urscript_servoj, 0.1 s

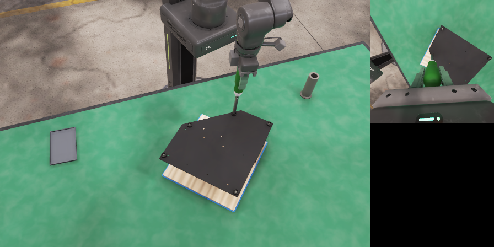R joints 15 32 90 0 58 103, 492 -181 300, -1 0 -100, 89 -46 -1, 36. Torso joints 544. Camera 996 -699 1057, -49 31 -81, 53 85 0
servoj([0.2579, 0.5542, 1.5721, 0.0020, 1.0173, 1.7934])
rq_move(171)
set_torso([0.544])

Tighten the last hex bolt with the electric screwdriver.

servoj([0.2582, 0.5557, 1.5711, 0.0036, 1.0183, 1.9667])
rq_move(194)
